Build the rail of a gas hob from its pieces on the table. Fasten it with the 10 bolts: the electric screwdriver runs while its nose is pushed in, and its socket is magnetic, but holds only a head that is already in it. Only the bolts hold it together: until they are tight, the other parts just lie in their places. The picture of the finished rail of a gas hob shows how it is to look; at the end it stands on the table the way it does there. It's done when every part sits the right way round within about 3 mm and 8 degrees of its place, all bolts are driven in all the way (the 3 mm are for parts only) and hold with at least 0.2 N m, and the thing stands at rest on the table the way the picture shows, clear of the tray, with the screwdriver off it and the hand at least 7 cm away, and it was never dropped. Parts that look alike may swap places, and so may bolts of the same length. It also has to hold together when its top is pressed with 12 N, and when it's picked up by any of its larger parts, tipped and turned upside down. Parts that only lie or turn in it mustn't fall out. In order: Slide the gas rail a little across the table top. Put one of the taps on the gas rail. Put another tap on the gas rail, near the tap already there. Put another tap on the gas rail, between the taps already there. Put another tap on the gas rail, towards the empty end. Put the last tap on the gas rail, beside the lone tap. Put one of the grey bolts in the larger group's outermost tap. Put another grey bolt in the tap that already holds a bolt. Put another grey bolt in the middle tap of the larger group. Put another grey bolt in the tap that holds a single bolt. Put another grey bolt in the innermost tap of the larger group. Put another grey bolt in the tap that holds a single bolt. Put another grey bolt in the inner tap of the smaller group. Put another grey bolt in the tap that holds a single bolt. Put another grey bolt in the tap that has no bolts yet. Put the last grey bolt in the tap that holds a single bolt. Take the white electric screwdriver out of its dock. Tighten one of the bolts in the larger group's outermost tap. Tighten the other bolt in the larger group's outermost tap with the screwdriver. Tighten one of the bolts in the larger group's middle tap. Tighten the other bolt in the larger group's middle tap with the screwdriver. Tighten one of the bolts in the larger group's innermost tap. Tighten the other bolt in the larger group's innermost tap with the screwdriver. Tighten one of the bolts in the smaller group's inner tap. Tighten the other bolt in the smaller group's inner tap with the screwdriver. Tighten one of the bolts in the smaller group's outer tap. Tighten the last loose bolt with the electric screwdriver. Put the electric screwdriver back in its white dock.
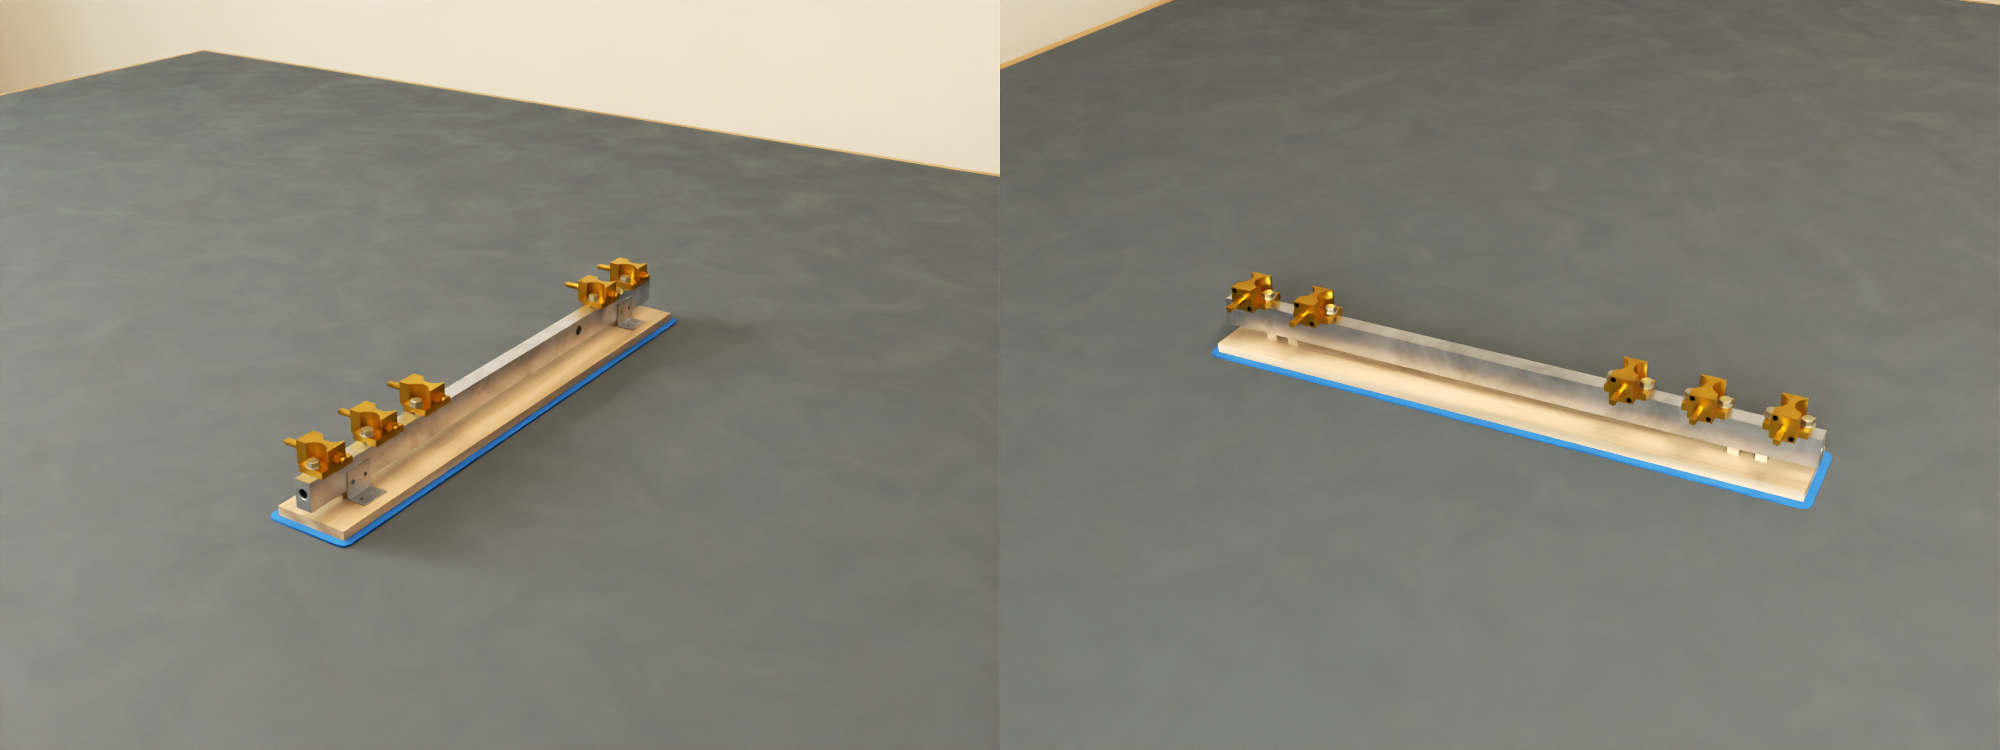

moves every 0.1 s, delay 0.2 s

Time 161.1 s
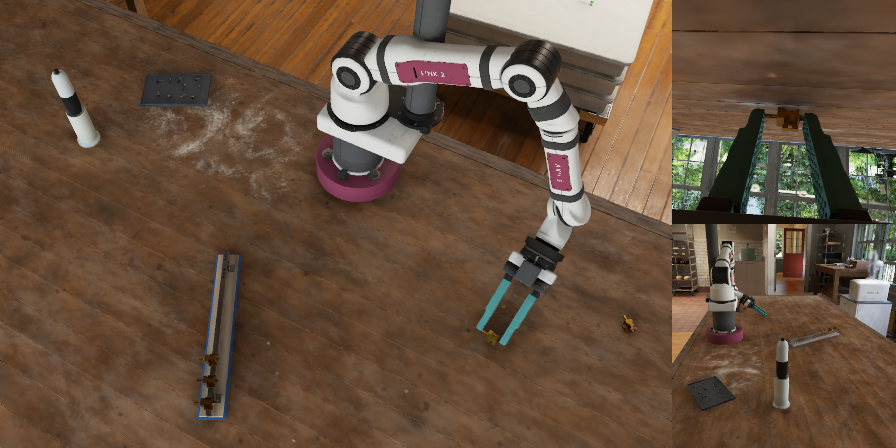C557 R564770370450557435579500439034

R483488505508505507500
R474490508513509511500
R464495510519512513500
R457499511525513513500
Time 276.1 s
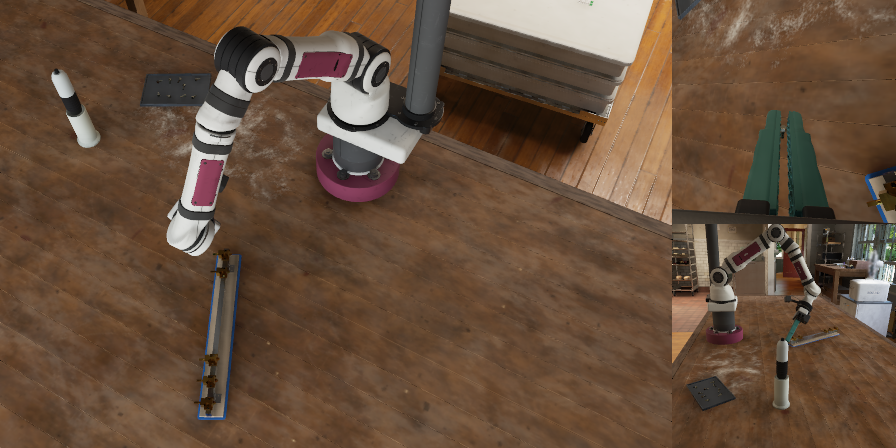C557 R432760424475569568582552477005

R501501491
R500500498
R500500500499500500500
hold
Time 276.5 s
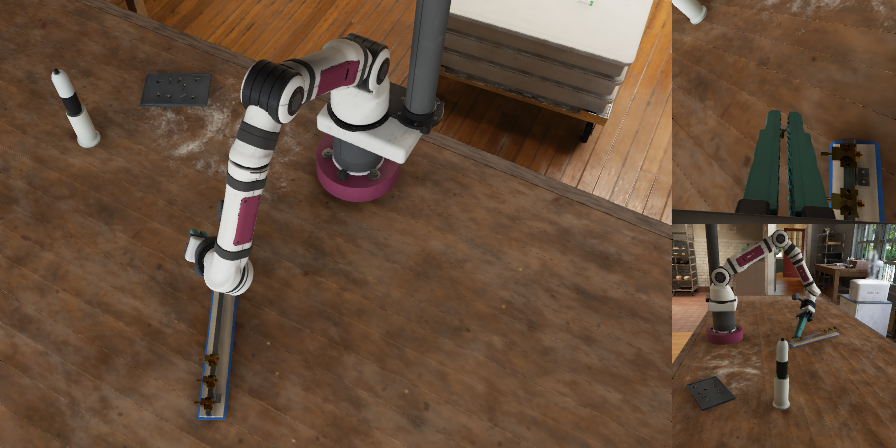C557 R433759414461564567587550503005

R500500500
hold
hold
R500500497501498500500
R502498480507486498500
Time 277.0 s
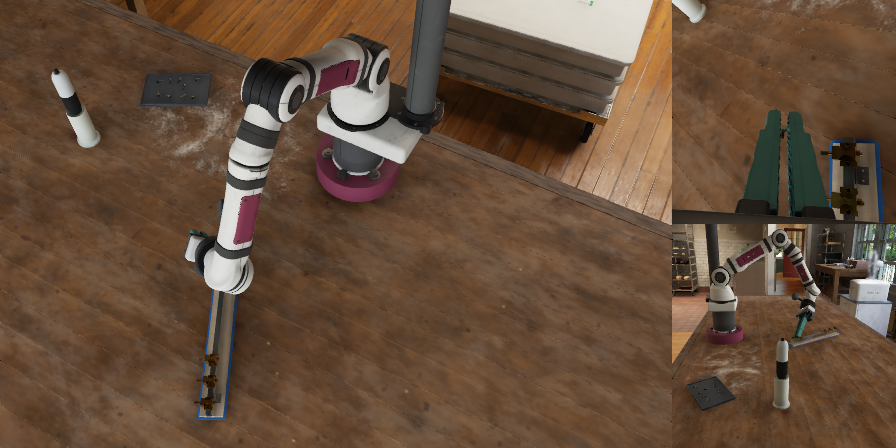C557 R433759414461564566587550503005

R504496463513473497500
R505496455515468498500
R505497452516467499500
R504498452516467501500
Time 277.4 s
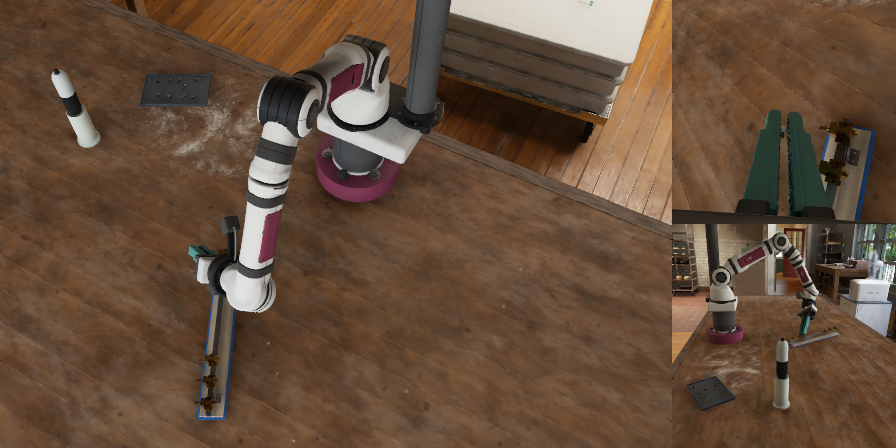C557 R435758400442555560581544538005

R505498452516467502500
R506497452516467503500
R507496452516468504500
R508495452515468505500
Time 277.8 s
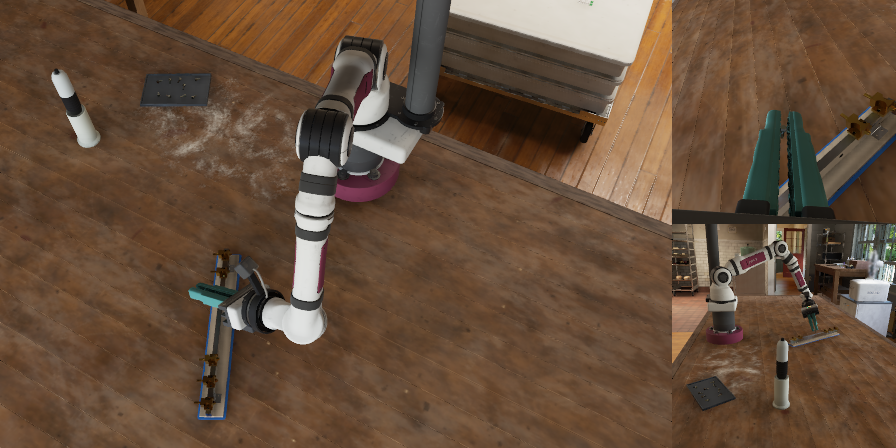C557 R437757379417541537551530581005

R508496452515468506500
R507498453514470508500
R506500457512473508500
R505503466509479507500
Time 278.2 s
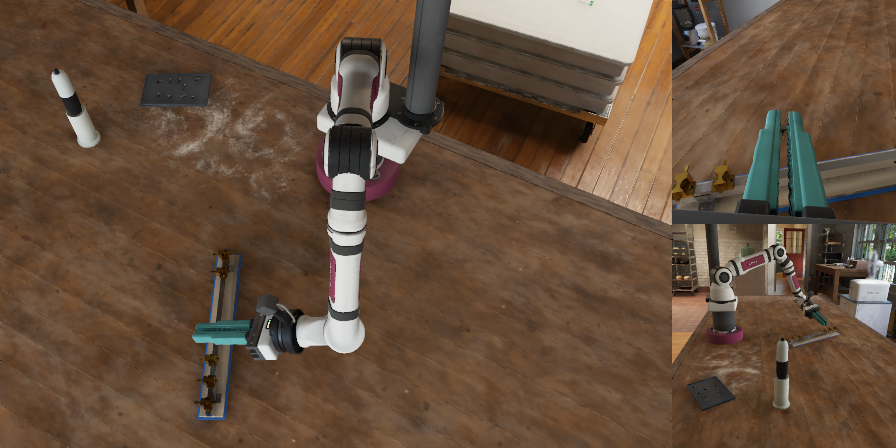C557 R441755359404528503507511599005

R503505476506485505500
R502506487503491503500
R501505495501495501500
R500503498500498500500
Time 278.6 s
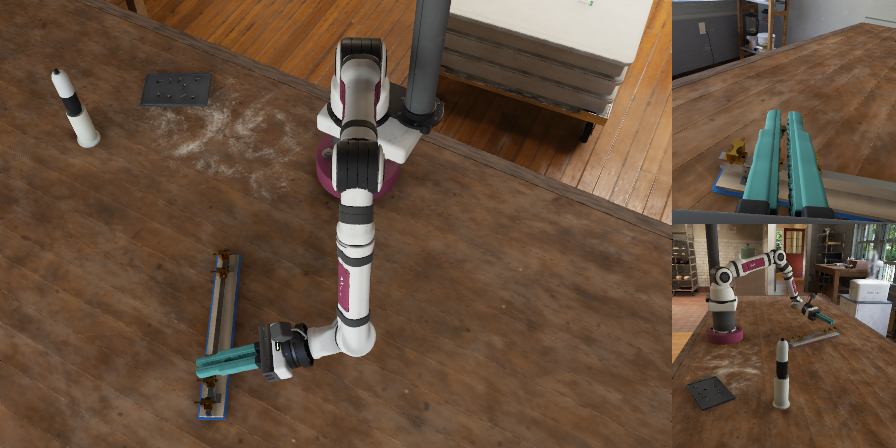C557 R443757348404521484484501599005

hold
hold
hold
hold
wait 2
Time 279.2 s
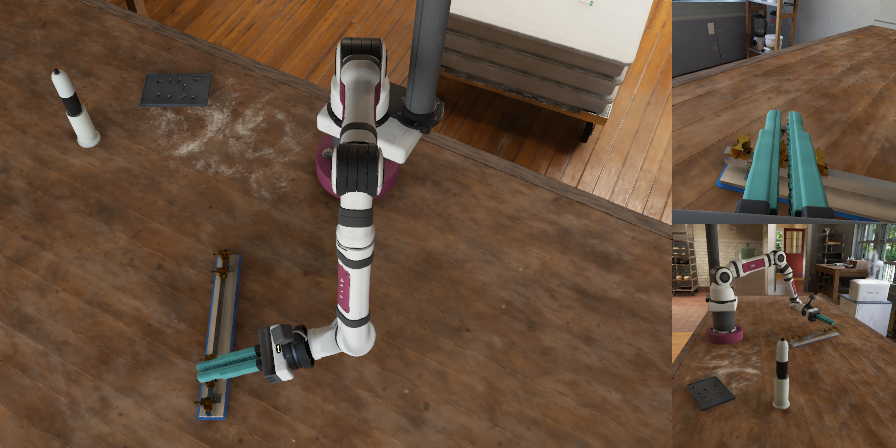C557 R443758347404521482482501598005

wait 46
R501500497
R502500493
R503501486
R504501480
R505502479
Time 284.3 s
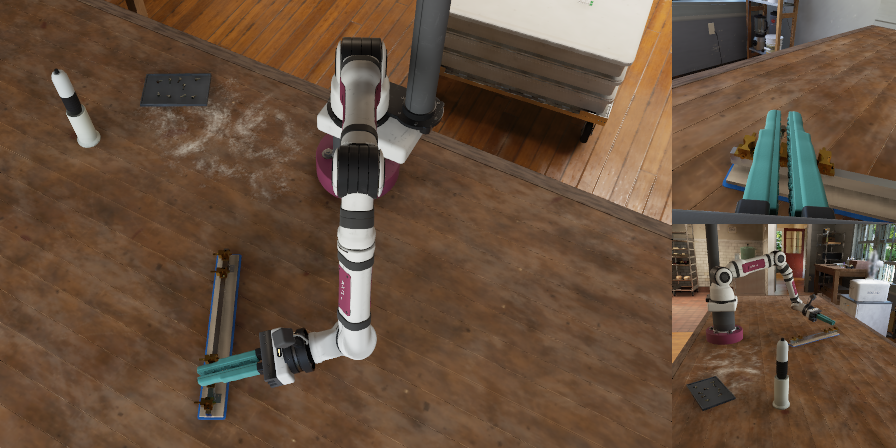C557 R443758344404521483482501598005

R506503481
R504505488
R501506495
R500505499
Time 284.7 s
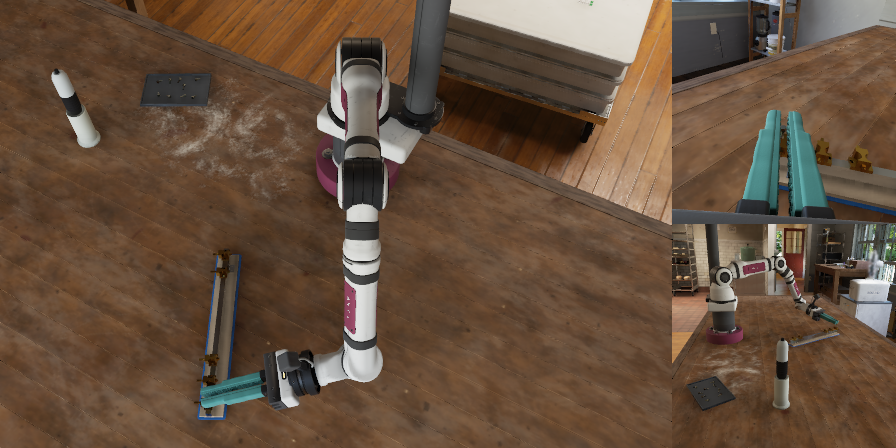C557 R445759336404521483483501599005

R499504499
hold
hold
hold
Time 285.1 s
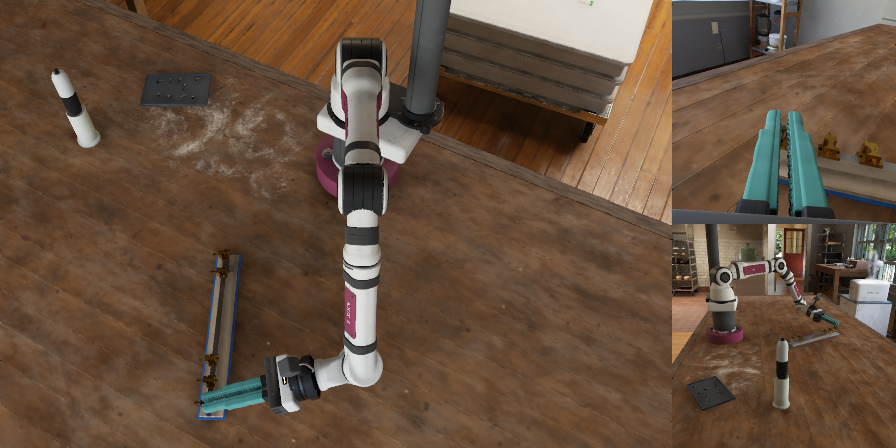C557 R445761336404521482482501598005

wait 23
R500501500501500499500
R500502500501500497500
R500502500
R500502500500500499500
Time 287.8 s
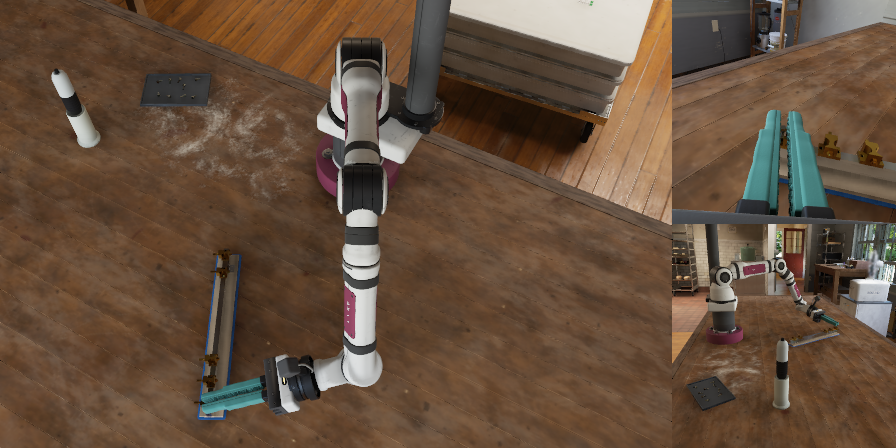C557 R445762336404523483482500598005

hold
R500501500
hold
hold
hold
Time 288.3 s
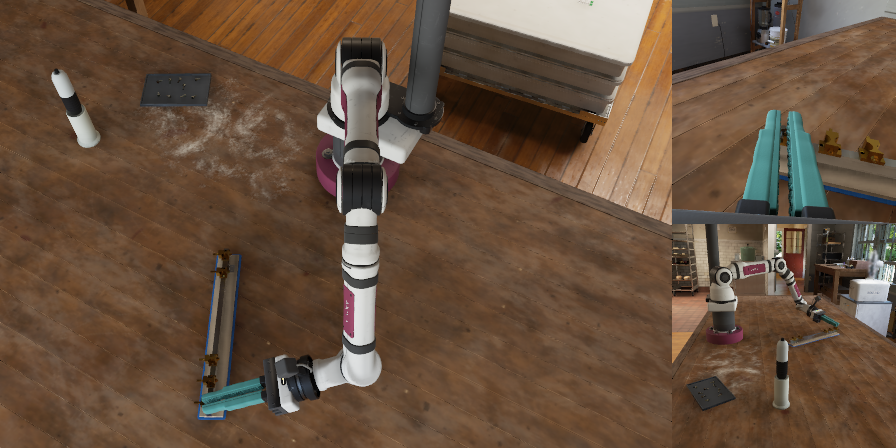C557 R445762336404524483482500598005

hold
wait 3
R500500500500500500504
hold
hold
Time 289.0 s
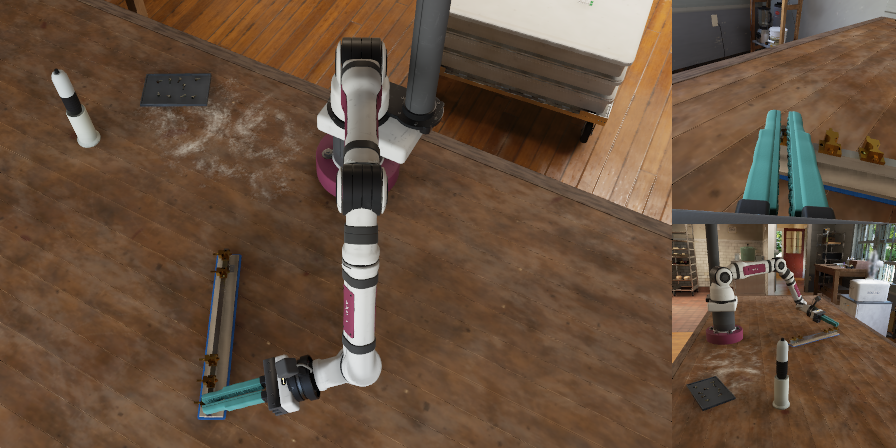C557 R445762336404524483482500598006

hold
hold
hold
hold
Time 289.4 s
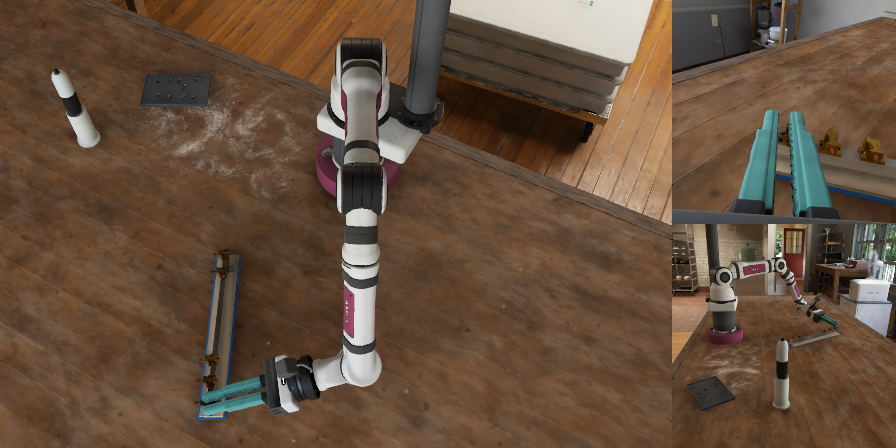C557 R445762336404524483482500598009

hold
hold
hold
hold
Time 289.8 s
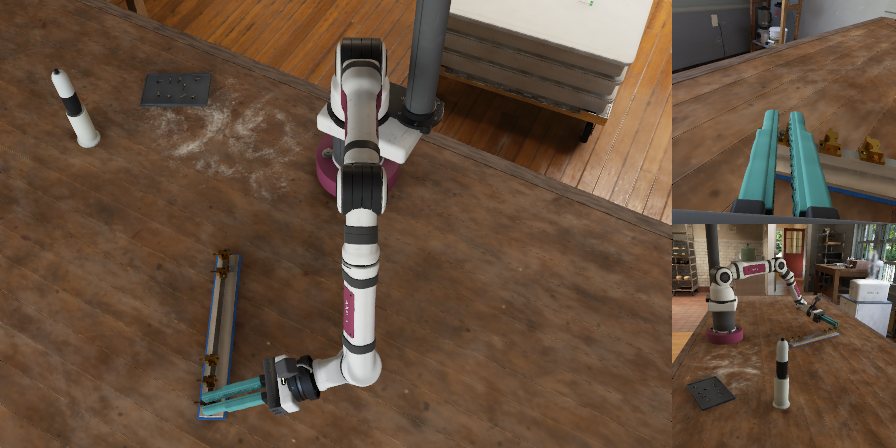C557 R445762336404524483482500598009

hold
hold
hold
hold
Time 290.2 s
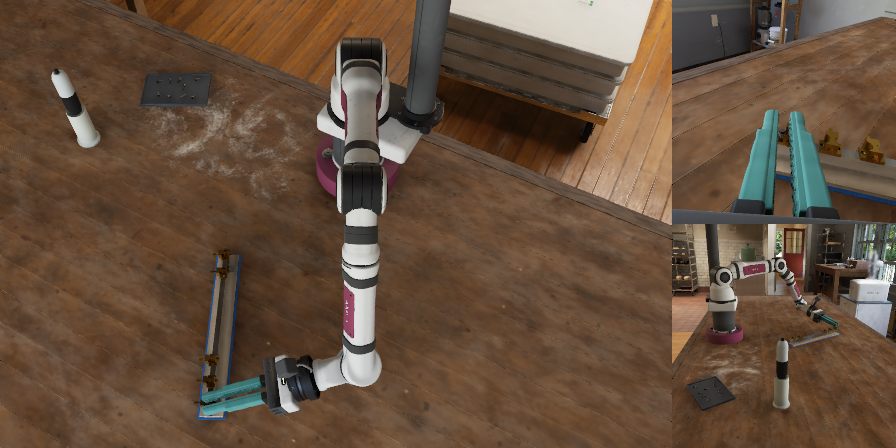C557 R445762336404524483482500598009

hold
hold
hold
hold
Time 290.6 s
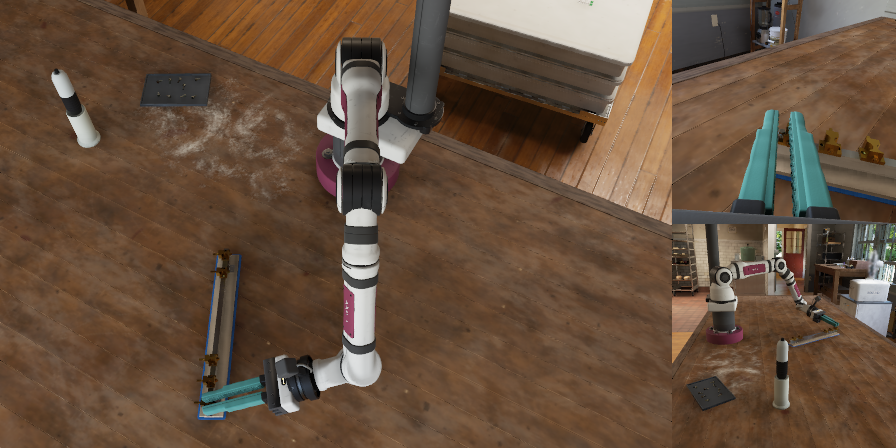C557 R445762336404524483482500598009

hold
hold
hold
hold
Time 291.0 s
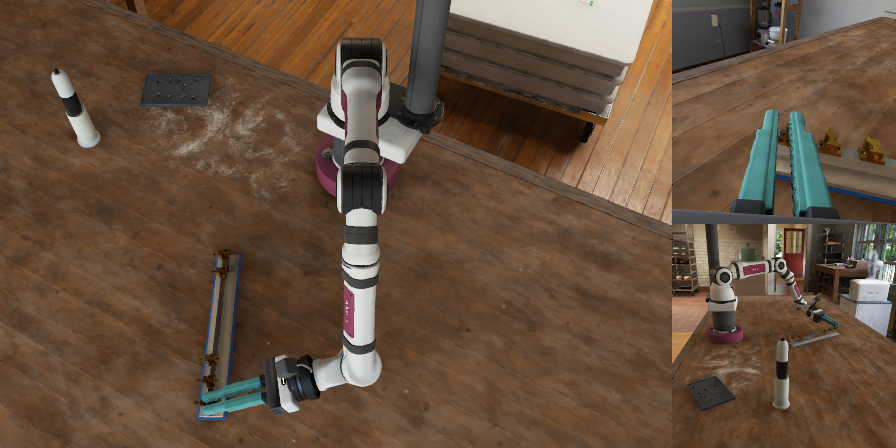C557 R445762336404524483482500598009

hold
hold
hold
hold
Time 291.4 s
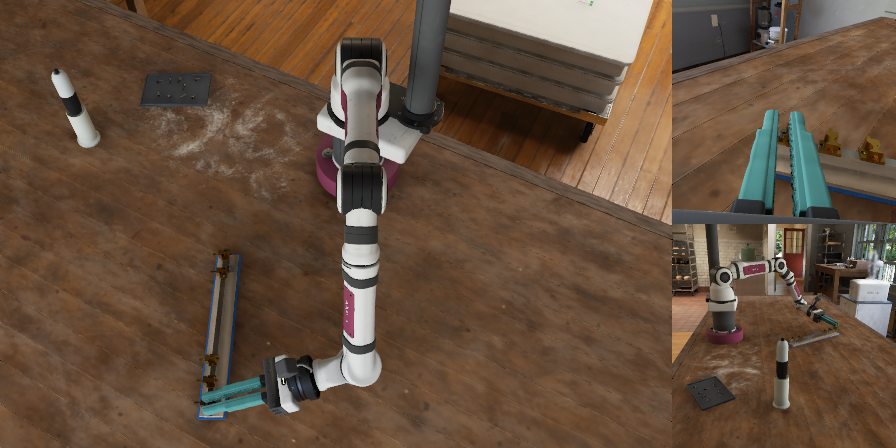C557 R445762336404524483482500598009

hold
hold
hold
hold
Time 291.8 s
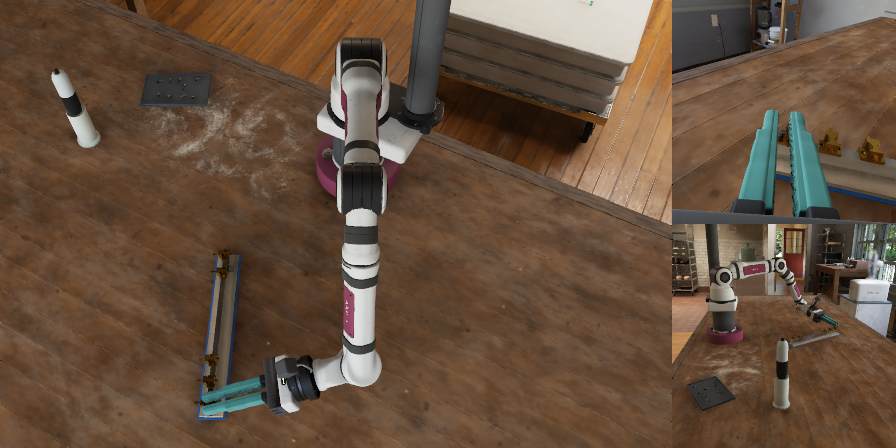C557 R445762336404524483482500598009

hold
hold
hold
hold
